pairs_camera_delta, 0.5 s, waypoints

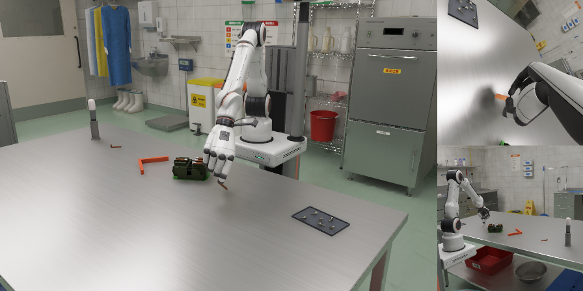R 3 126 1328, -21 92 34, -1 35 -94, 0, tips 24 50 155, 26 80 157, 9 64 89, -15 61 79, -31 59 72. Base. Camera 598, -1 -95 -33

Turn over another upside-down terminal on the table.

position x=+0 y=-3 z=+1 rotation rx=+0.9 ry=+0.4 rz=+8.9 grip=-1 thumb thumb_x=+1 thumb_y=+10 thumb_z=-5 index index_x=+2 index_y=-9 index_z=-5 middle middle_x=+0 middle_y=+0 middle_z=+0 ring ring_x=+0 ring_y=+0 ring_z=+0 little little_x=+0 little_y=+0 little_z=+0 | base forward=+0 left=+0 turn_left=+0.0
